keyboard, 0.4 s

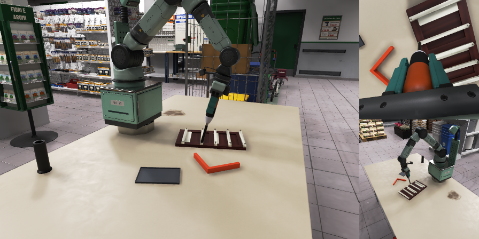R 132 272 946, -28 96 6, 30 3 95, 36. Camera 450, 0 32 95, 100 0 0

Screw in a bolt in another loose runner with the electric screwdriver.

> d24 s3 i1 j9 x35
